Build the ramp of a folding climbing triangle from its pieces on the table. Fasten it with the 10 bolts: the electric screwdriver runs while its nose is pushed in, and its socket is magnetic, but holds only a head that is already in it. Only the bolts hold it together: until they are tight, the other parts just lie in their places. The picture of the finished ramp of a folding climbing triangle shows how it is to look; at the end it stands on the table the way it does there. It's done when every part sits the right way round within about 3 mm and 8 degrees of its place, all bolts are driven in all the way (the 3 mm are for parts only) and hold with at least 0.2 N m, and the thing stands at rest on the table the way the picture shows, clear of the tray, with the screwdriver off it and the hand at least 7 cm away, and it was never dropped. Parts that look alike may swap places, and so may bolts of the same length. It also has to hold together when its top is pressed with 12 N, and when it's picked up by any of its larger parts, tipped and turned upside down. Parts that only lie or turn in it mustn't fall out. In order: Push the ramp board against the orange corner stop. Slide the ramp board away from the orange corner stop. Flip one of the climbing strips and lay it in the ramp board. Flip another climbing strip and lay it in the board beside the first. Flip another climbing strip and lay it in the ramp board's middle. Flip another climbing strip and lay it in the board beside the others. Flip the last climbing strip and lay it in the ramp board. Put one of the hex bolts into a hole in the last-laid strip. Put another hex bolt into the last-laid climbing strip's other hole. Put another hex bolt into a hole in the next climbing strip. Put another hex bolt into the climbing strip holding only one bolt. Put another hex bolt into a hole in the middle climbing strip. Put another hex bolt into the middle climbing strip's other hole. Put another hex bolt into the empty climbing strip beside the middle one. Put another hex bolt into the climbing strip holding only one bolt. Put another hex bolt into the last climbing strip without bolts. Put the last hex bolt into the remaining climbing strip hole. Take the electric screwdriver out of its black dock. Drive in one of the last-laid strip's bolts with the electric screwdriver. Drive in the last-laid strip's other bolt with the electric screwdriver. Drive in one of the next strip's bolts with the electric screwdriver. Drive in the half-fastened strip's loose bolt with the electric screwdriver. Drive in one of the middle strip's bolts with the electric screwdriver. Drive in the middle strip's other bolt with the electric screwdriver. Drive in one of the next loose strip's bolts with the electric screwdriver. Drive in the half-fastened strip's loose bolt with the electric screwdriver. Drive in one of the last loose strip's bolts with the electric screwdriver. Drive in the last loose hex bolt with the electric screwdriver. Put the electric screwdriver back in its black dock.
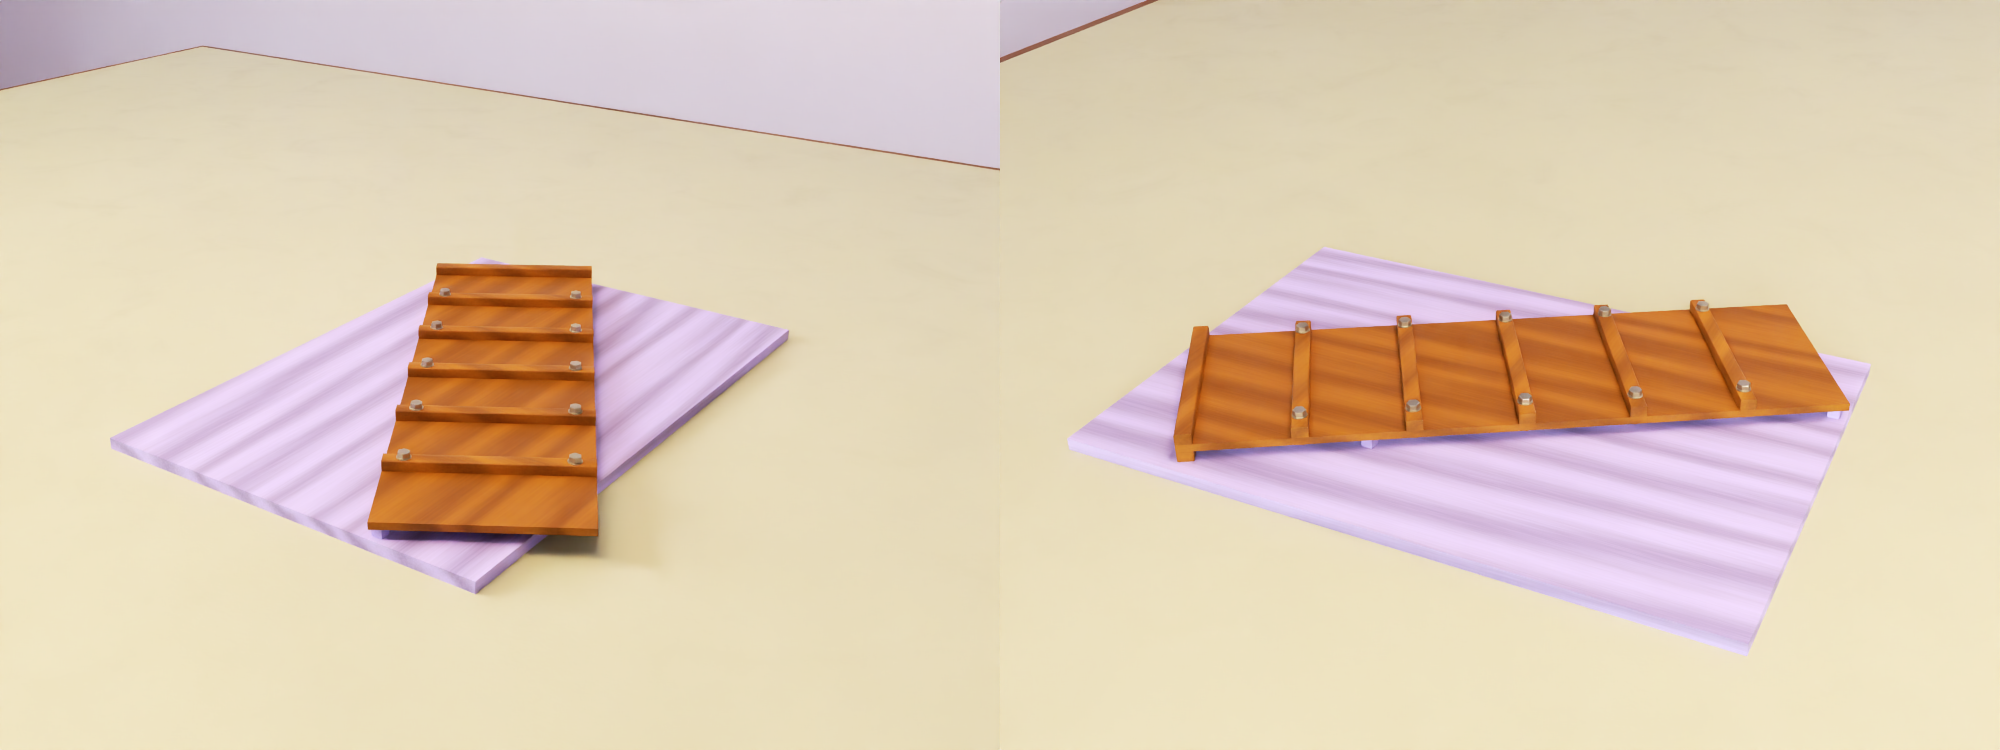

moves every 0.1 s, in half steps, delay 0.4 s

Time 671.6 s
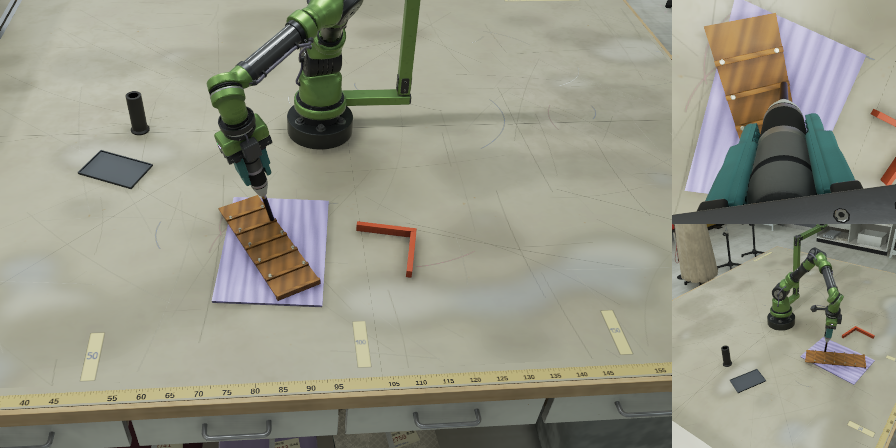C544 R468732525519597516585476547036e509658574

R490496493504500491500
R494488495502500497500
R497482498498500506500
R497480498490500513500
R496480495483500519500
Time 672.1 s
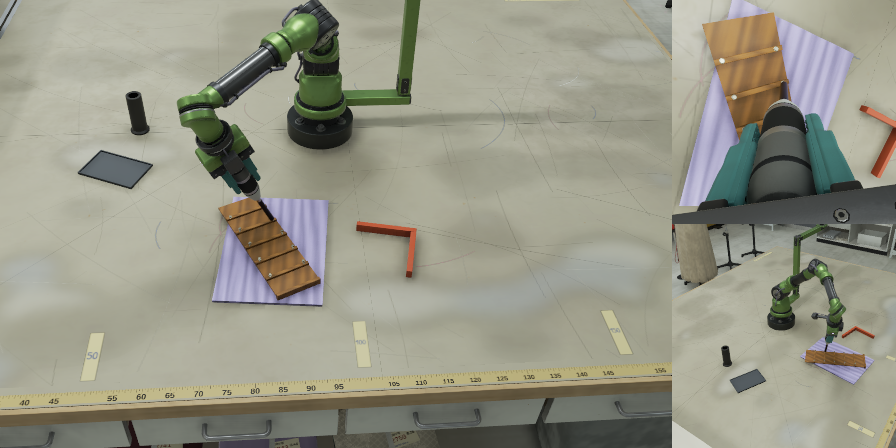C544 R463733521532592525581460543036e497667565

R495482494479500524500e550470530
R494484495478500529500
R494486495478500529500
R496488495482500524500
R497490498487500517500
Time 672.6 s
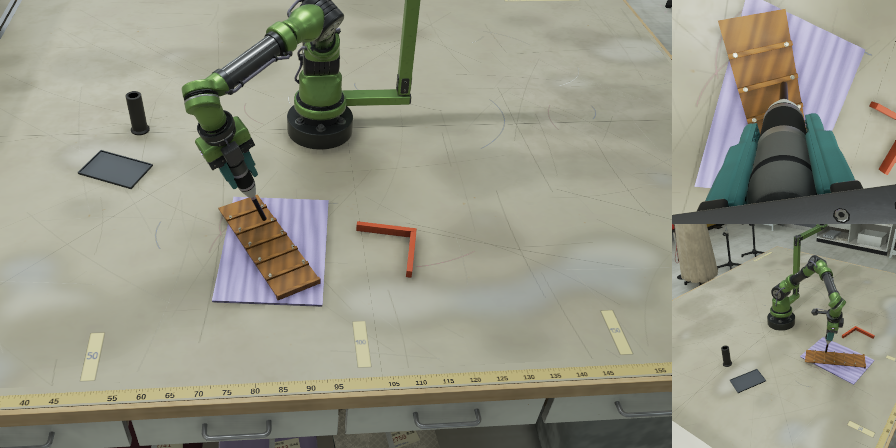C544 R462729520522596517584473547036e500664567

R498494499493500510500
hold
hold
hold
hold
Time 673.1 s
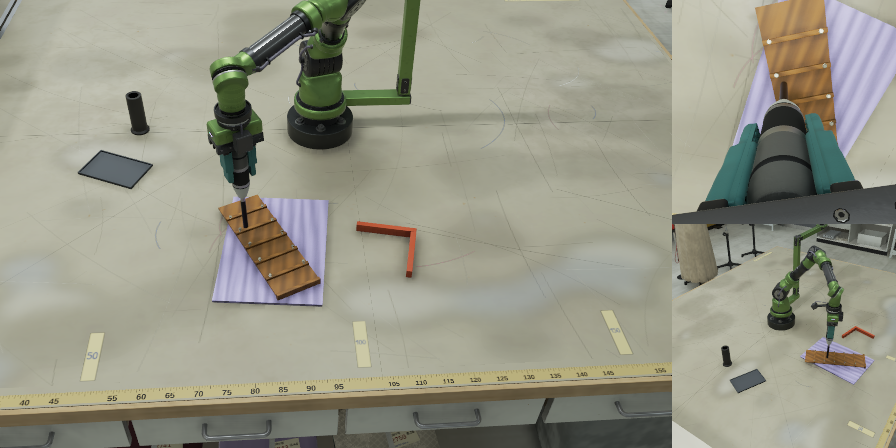C544 R461726519501600501587499549036e511657576

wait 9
R498498503
R494500505
R488504509
R486508512
R487510510
R492510504
R497508500
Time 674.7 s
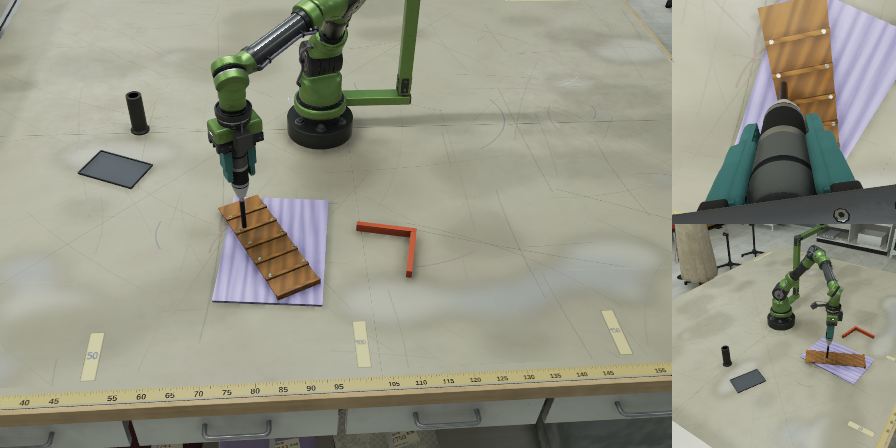C544 R460726520500600500587499549036e511656577

R500506500
R501506498
R501506498
R500506500
R500506500
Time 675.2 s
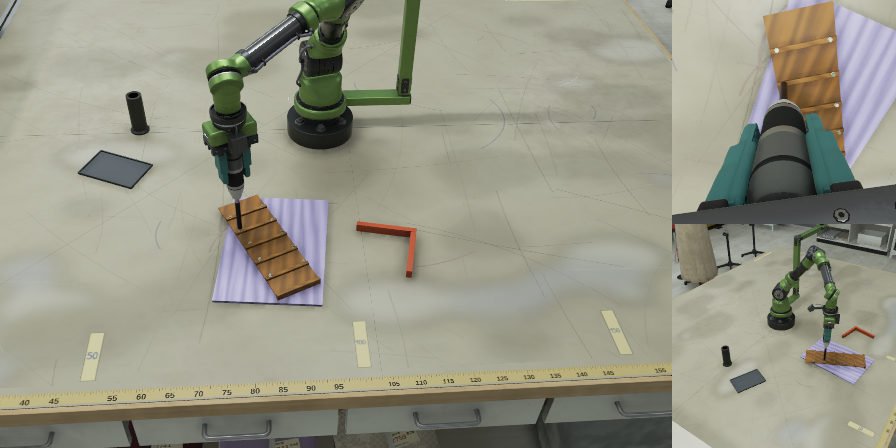C544 R458729522500600500587499549036e510657576

R500506500
hold
R500506500
hold
hold
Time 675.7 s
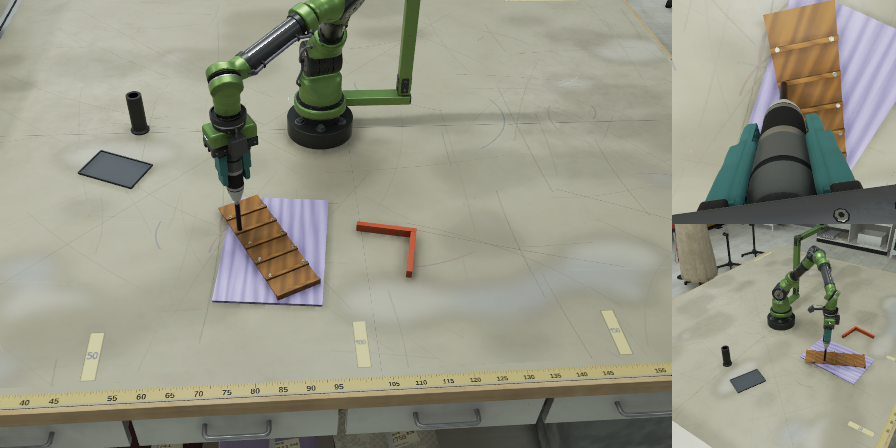C544 R458730521500600500587499549036e510657576

hold
R500506500
hold
R502506501
R502506501
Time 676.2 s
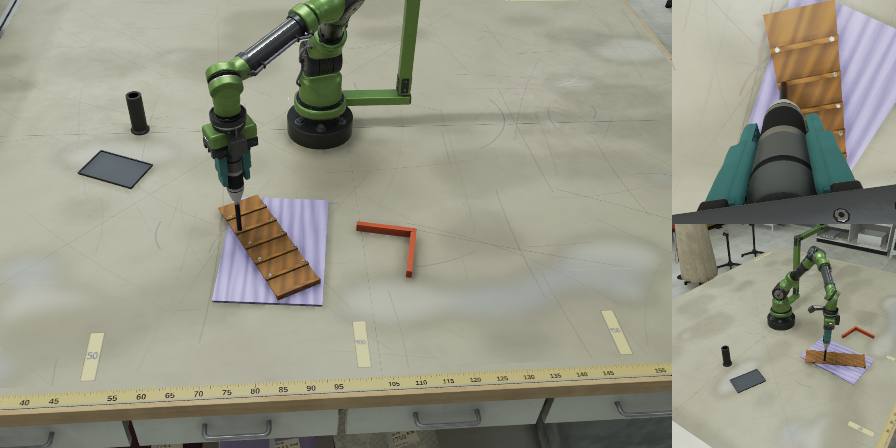C544 R458730521500600501587499549036e510657576

hold
R500506500
hold
hold
hold
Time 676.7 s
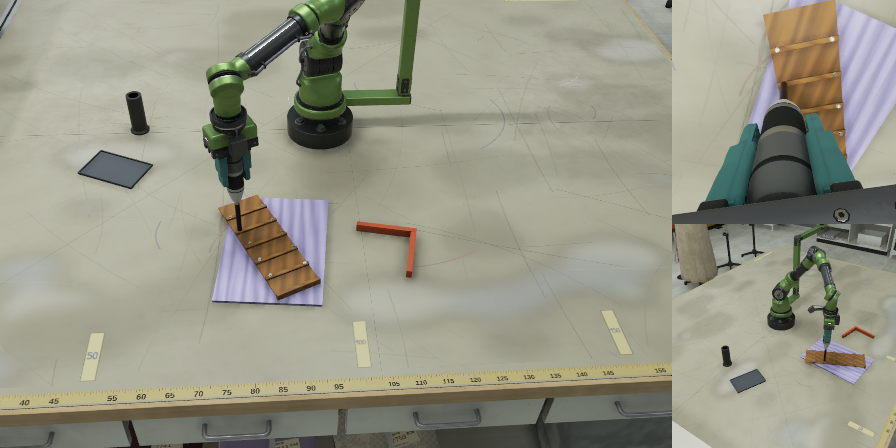C544 R458730521500600500587500549036e511657576

hold
hold
hold
hold
R500506500
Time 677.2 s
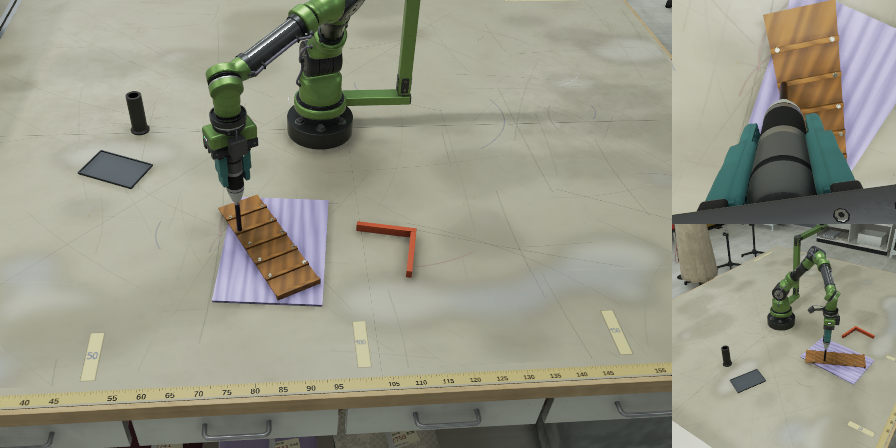C544 R458731521500600501587499549036e510657576

hold
R500508500
hold
hold
hold
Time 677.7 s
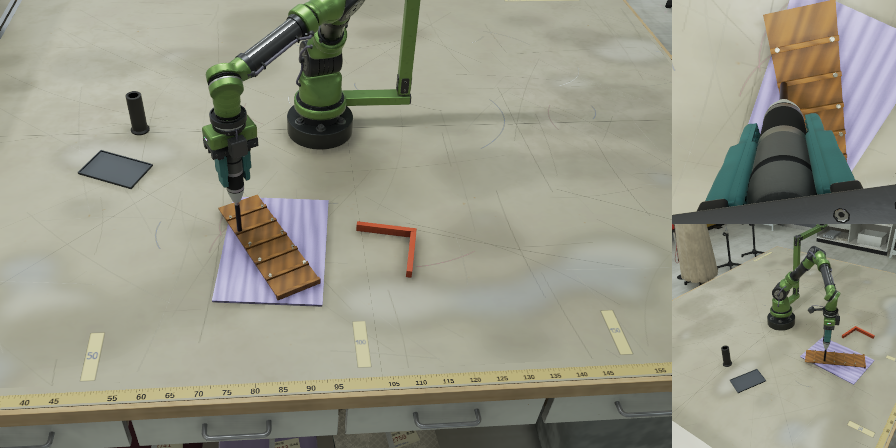C544 R458731521500600501587499549036e510657576

hold
hold
R502506501
hold
hold
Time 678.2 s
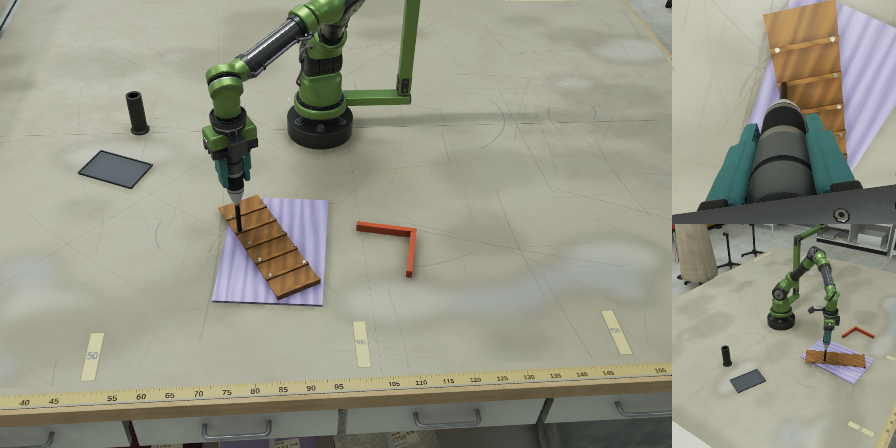C544 R458731521500600501587499549036e510657575

R500508500
hold
hold
hold
hold
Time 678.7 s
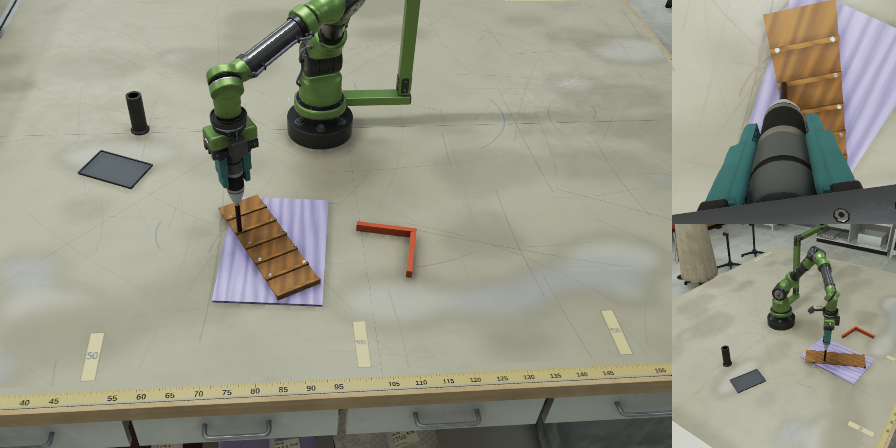C544 R458731521500600501587500549036e511657576

hold
R502508501
hold
hold
R500506500500500500500
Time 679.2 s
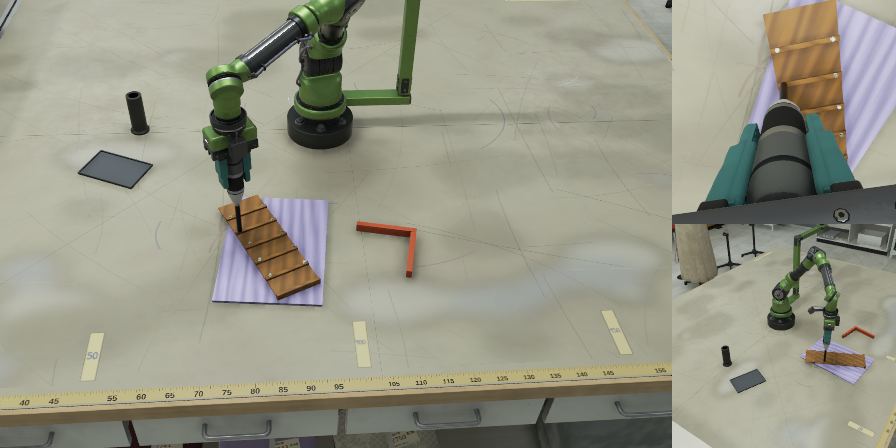C544 R458731521500600501587499549036e510657575

hold
hold
hold
hold
hold
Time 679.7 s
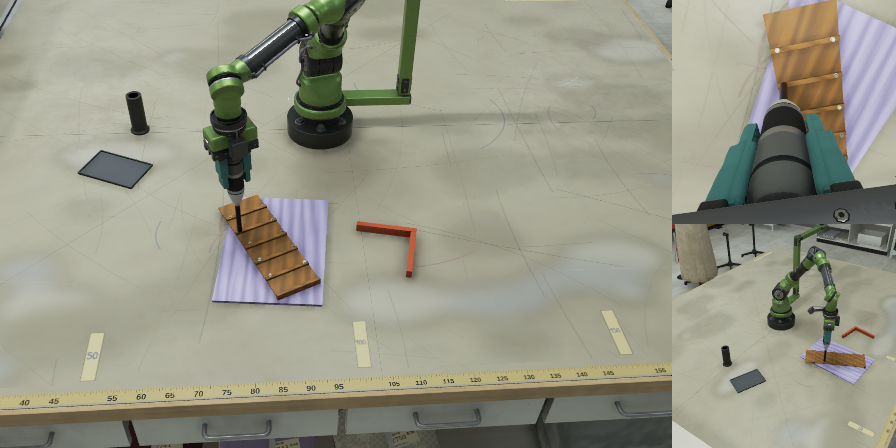C544 R458732521500600501587500549036e511657576

hold
hold
R501504498
R502502497503500502500
R506500492505500506500
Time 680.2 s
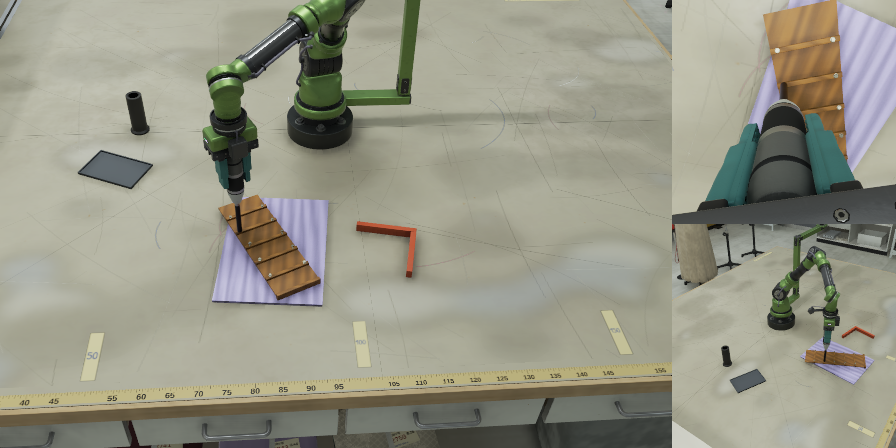C544 R458732521500600501587499549036e510657576

R511498488508500509500
R513500483514500511500e522528474
R517502478517500513500
R518502476519500515500
R515502477517500513500
